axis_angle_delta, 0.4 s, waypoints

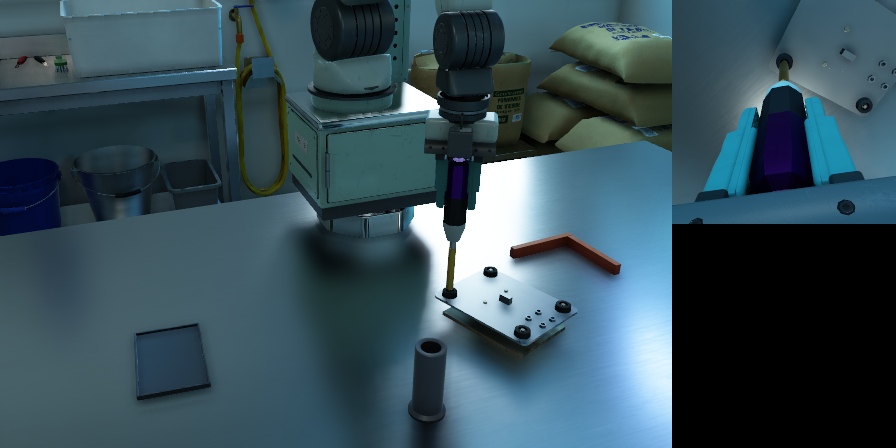R 376 -16 961, 0 1 -100, 52 86 0, 32. Camera 1160 -483 1364, -84 30 -44, 34 94 -1

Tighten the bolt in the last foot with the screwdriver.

position: 0.3 0.1 0.0; rotation: -0.38 0.64 -0.67 0.2; gripper: 0.0
